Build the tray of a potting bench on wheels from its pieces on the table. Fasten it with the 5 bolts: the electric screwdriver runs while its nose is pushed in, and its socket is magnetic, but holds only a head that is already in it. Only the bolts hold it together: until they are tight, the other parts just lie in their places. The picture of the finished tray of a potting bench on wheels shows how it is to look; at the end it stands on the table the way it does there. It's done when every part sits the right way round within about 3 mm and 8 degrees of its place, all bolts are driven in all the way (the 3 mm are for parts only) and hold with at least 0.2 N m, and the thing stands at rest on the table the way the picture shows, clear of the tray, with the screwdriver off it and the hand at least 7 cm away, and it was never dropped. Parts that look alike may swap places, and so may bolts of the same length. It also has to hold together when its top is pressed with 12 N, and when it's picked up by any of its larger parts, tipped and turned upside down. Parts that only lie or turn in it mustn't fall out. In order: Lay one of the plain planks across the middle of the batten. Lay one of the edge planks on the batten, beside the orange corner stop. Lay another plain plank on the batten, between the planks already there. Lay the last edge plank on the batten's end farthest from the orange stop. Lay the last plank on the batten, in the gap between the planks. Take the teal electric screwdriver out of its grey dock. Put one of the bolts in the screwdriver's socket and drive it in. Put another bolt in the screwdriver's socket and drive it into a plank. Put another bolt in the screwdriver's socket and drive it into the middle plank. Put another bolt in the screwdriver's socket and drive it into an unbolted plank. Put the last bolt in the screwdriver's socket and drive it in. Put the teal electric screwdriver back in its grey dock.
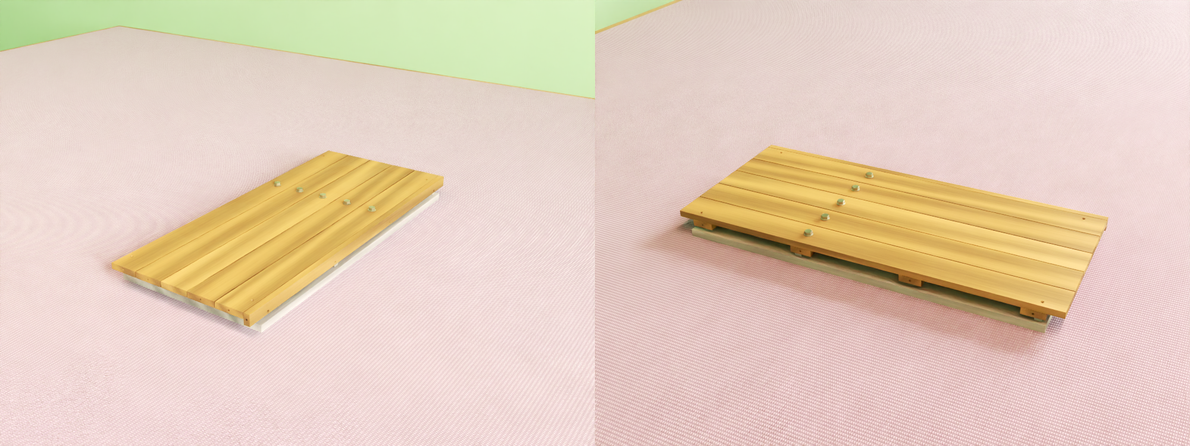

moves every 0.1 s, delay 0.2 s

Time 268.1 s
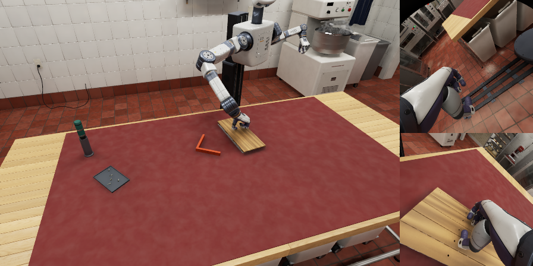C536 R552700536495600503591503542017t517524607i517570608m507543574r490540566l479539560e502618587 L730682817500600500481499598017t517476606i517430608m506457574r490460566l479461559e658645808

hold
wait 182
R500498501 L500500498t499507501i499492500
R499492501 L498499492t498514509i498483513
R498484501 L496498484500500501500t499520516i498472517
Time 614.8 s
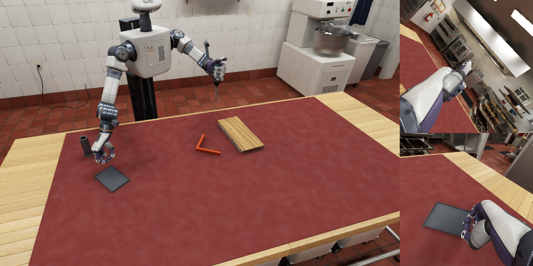C536 R388688456532592478429508430000t518541605i519554607m507545563r489543556l478541551e356678552 L508603516465495406406507534000t566405579i522455577m505458576r489461575l471455576e517649639

R509469508496489494500 L473475491501507499500
R510470507496489494500t501504499 L474475492501507499500
R512473508496489494500 L475477494500506500500
R511473507496490494500 L479481495500504500500
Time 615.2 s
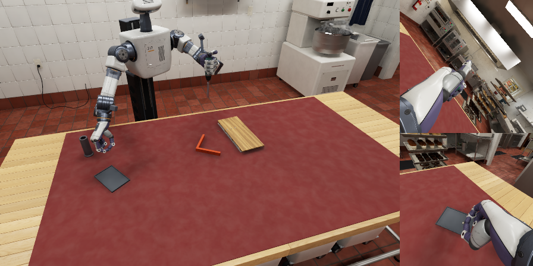C536 R392675459541588477440507421000t518541605i519554607m507545563r489543556l478541551e353677551 L496594512455495411411507544000t566405579i522455577m505458576r489461575l471455576e517641633

R510475506496489494500i501495497 L482484495500503500500
R509475505496490493500 L485486495501502499500i500500496e498487492
R508476504497490493500 L486488495501502500500
R508476504497490494500 L487490496
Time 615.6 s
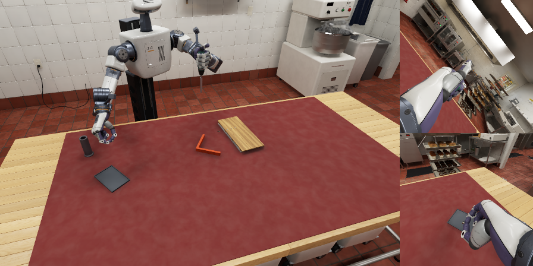C536 R396664462551584479453507412000t518541606i519554607m507545563r489543556l478541551e353676550 L487586510450495414414507550000t566405579i522455577m505458576r489461575l471455576e515635628

R508477504497490494500 L490493497500501500500
R508479505497490494500 L492495498
R508481507498490493500 L496496499
R508482508498490493500
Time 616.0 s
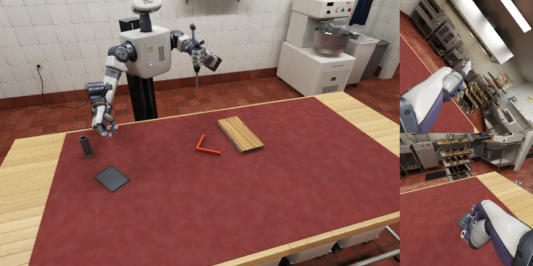C536 R400655463560578483465506406000t518541606i519554607m507545563r489543556l478541551e353675548 L482582508448495415415506552000t566405579i522456577m505458576r489461575l471455576e513632625

R509483508498490493500
R510483507498490493500
R511485508499490494500
R512487508499490493500
